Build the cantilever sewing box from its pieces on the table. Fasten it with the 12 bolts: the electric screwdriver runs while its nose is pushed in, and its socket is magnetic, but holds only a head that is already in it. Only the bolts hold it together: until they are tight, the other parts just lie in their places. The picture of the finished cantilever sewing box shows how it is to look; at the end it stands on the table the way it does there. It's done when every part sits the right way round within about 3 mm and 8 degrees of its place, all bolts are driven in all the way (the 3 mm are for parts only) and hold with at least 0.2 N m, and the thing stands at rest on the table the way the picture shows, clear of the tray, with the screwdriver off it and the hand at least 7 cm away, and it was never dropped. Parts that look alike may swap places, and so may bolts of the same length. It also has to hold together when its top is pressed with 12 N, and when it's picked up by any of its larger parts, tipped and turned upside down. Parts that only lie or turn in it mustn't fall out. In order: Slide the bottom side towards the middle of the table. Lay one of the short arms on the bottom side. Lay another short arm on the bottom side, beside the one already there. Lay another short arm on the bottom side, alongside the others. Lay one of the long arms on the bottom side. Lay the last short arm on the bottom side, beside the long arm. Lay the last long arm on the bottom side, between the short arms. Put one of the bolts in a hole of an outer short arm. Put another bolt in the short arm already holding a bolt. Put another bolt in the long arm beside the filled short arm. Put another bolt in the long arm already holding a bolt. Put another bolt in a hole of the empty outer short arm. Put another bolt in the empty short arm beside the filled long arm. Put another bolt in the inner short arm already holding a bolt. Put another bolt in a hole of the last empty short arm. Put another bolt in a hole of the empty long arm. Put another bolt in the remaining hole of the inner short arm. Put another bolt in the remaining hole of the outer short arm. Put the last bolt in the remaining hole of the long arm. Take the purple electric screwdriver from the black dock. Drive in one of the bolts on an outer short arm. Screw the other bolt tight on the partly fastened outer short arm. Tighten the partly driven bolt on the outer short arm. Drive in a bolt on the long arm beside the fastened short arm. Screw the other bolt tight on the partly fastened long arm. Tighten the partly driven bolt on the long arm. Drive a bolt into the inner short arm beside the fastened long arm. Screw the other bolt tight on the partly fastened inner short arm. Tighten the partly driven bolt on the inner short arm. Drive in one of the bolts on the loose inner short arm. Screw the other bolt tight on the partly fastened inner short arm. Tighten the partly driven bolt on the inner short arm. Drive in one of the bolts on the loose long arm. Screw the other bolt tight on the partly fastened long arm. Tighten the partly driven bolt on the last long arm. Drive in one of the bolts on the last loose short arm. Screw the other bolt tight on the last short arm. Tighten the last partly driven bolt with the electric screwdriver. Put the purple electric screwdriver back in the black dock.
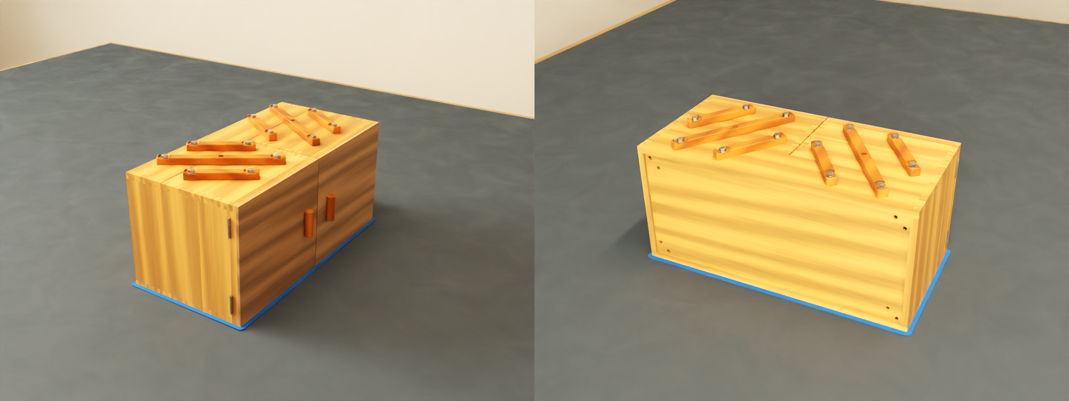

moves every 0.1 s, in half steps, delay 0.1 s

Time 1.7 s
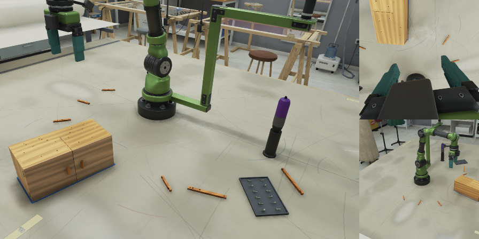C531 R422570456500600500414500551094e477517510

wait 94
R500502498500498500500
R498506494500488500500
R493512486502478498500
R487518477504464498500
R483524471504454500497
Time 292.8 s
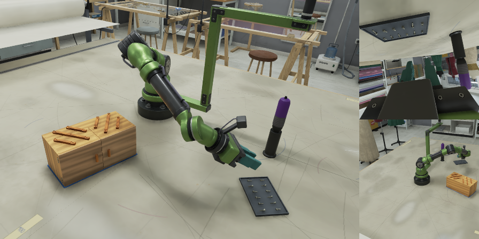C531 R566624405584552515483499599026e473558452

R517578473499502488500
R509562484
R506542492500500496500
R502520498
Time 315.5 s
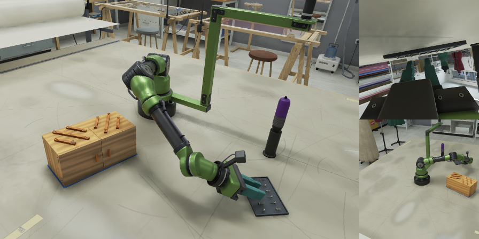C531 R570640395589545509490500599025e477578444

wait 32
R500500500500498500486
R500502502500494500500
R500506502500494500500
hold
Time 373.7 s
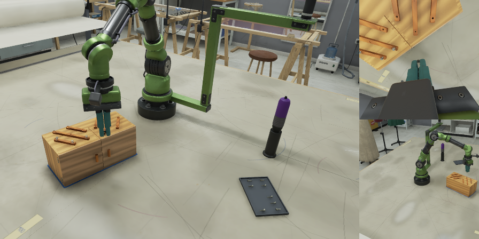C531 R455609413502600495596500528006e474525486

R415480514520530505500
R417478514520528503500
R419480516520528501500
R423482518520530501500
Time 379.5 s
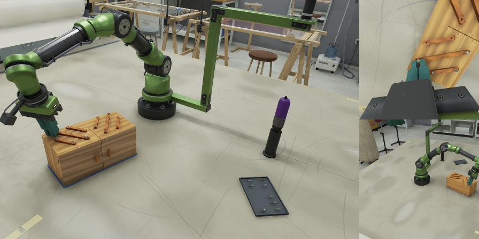C531 R417617421506596527598500480006e457545467

hold
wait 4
R500500500500500500514
R500500500500500500506
hold
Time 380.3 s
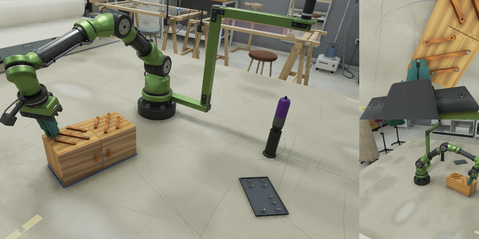C531 R417617421506596527598500480006e457545467

hold
hold
hold
hold
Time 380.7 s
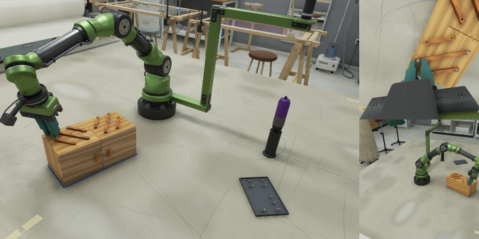C531 R417617421506596527598500480012e457545467

hold
hold
hold
hold
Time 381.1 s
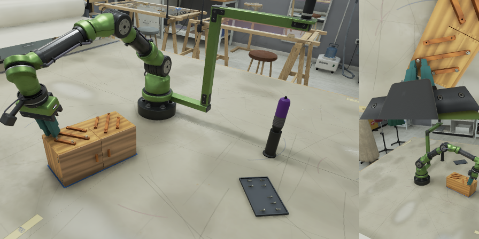C531 R417617421506596527598500480012e457545467

hold
hold
hold
hold
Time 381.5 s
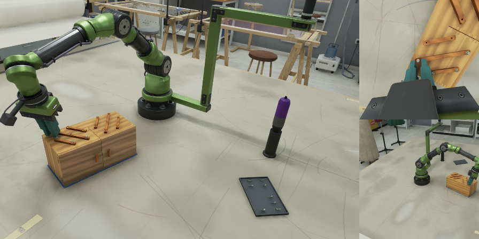C531 R417617421506596527598500480012e457545467

hold
hold
hold
hold
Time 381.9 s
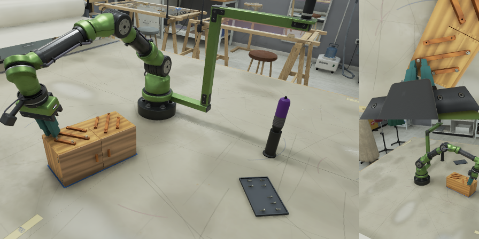C531 R417617421506596527598500480012e457545467

hold
hold
hold
hold
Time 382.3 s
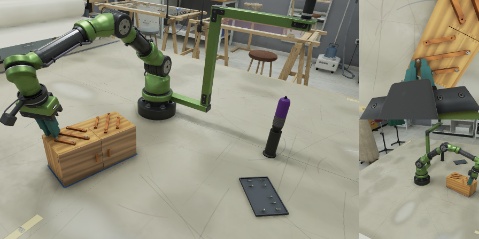C531 R417617421506596527598500480012e457545467

hold
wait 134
R500502500
hold
hold
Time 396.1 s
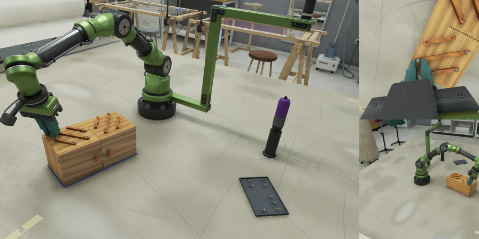C531 R417617421506596527598500480012e457545467

hold
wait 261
R500488502
R504472502
R514454501500496500500
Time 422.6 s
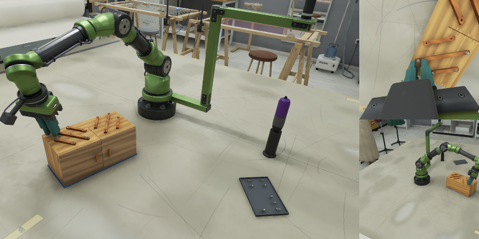C531 R417615421506596527598500480012e457544467

R530438502500490500504
R550448503502482500500
R568476501502476500500e535464522
R578500498502472500500
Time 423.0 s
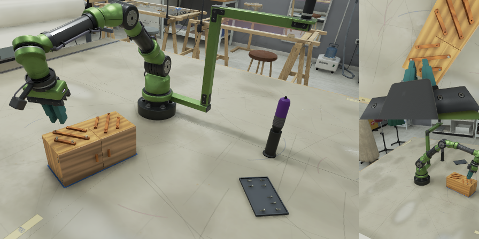C531 R425605421503596528599500489016e462539470

R580512494502470500500
R580518490502470500500
R581518488502470500500
R586518490502470500500
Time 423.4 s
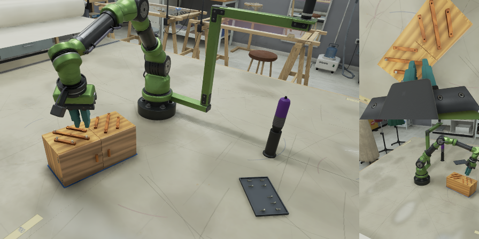C531 R442608420497596529599500511016e470534473

R588516494502470500500
R588516496502472500500
R586516492502472500504
R584516490500470500500
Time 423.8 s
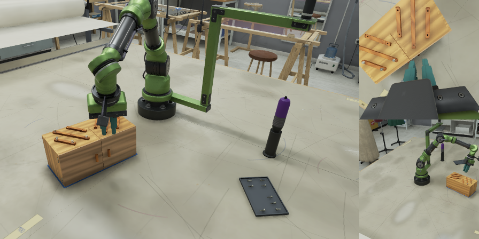C531 R461611418490595529595500532016e478531474

R584518494500470500500
R584520496502470500500
R584522494502472500503
R584520492502472500500
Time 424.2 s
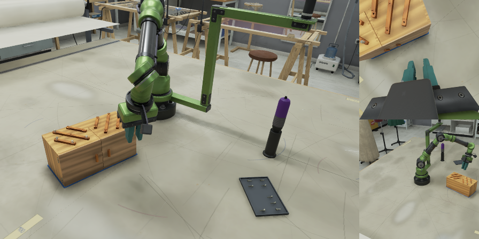C531 R479615417483595527585500553020e485531473

R584518492502470500500
R584520492500470500500
R582520492500470500500e527514485
R580518492500472502500
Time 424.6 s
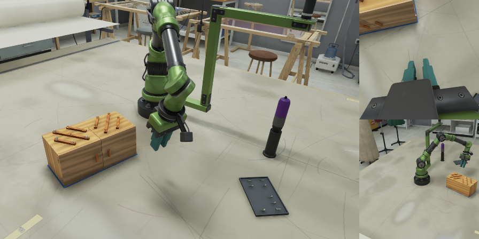C531 R497620415477594524571500570019e492533471

R580518490500472502503
R584520492500470500500
R584520492502470500500
R586520494502470500500
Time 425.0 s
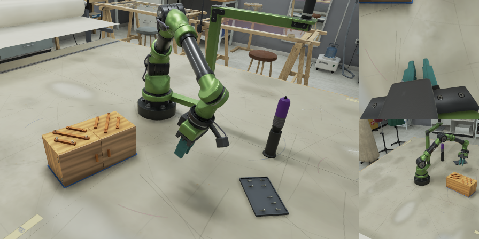C531 R514624413472594519555500584022e499537467

R586518492500470502500
R584520490500470502500
R584524490500472500500
R584522490500472500500e539544482
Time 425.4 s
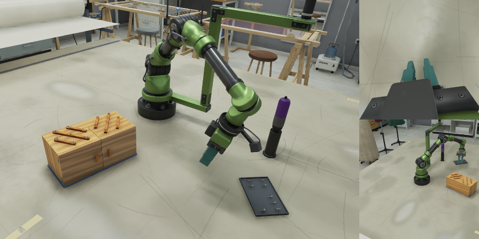C531 R532628411467593513535500594022e509544464

R585518488500470502503e533552476
R585516486500470502500e533560474
R587514486500470500500e539566480
R583522486498472500500e547572488
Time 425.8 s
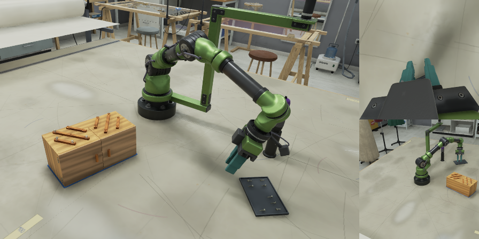C531 R551632409464593505514500599025e518556459

R577538486498474500500e554582493
R556546491500482500500
R530544498500490500500e520550495
R510528499
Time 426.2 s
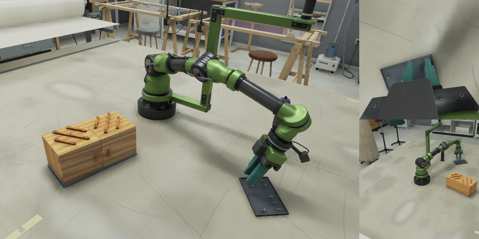C531 R565639407463593500498500600025e528572458

R502512500
hold
hold
hold
hold
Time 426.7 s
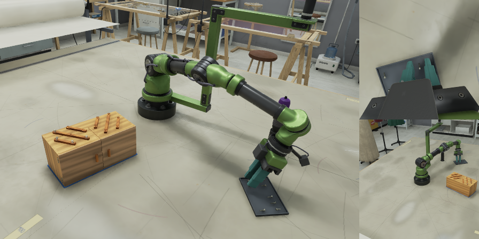C531 R565642407463593499497500600025e528575457

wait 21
R500500500500500500496
R500502498500502500500
R498504498500504500500
R498504498500504500496e498512494
R500504500
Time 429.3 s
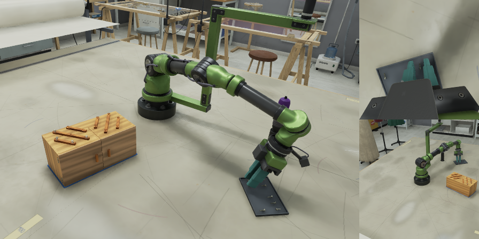C531 R565642407463593500499500600018e529575457

R500504500500500500496
R500504500
R500504500500500500497
hold
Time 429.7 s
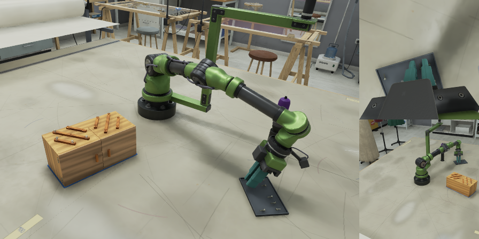C531 R565643407463593500499500600011e528576456

R502504500
R500508500
R500508500
R500506498
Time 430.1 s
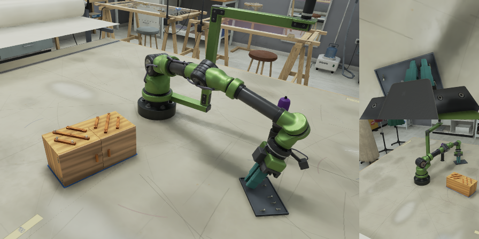C531 R565644407463593500499500600012e528577456

R500506500
R500506500
R500504500
R500504500
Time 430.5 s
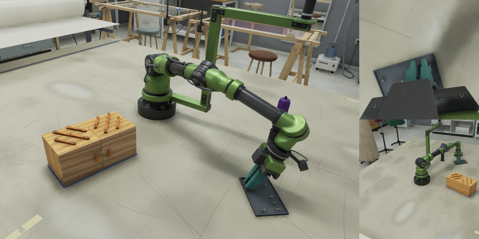C531 R565645406463593500499500600012e528578456

R500504500500500500497
hold
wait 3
R500504500500500500497
hold
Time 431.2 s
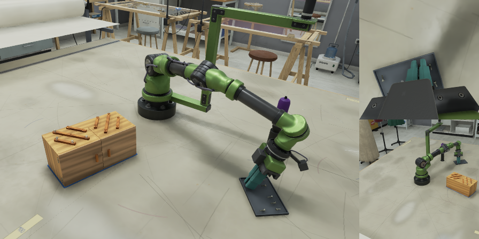C531 R565645406463593500499500600006e528578456

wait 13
R500500500500498500500
R498492502500490500500
R498482500500480500500
R500480496500462500500
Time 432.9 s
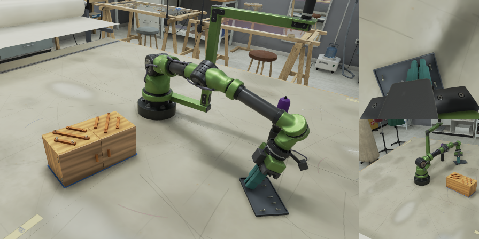C531 R565645407463593498496500600006e528577456

R500486494500448500500e474466495
R502492494500440500500
R502496492500438500500
R502498494500438500500
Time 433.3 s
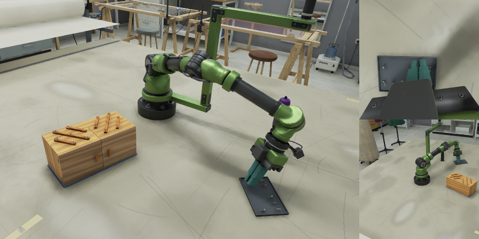C531 R565642406466593486462500593006e522569455

R504498494500438500500
R504498496500438500500e462478492
R504500494500438500500
R504500494500438500500
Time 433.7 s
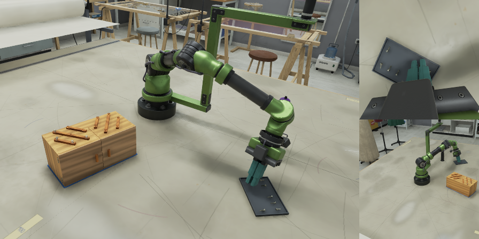C531 R566641404476593472425500566006e515563454

R506498496500438500500
R506498498500438500500
R504498498500438500500
R506500498502438500500e453498490
